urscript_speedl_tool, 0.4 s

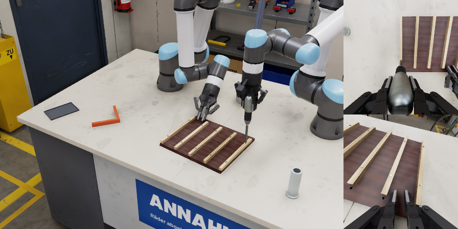R 122 988 1543, -36 72 -59, -91 -14 39, 14. L 291 807 1340, 0 100 -1, -78 0 62, 35. Camera 1026, -1 54 84, 100 2 0

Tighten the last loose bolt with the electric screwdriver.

speedl(in_tool([0.000, 0.000, 0.000, 0.00, 0.00, 0.00]), a=5) # right
rq_move(212) # right
speedl(in_tool([0.000, 0.000, 0.000, 0.00, 0.00, 0.00]), a=5) # left
rq_move(179) # left
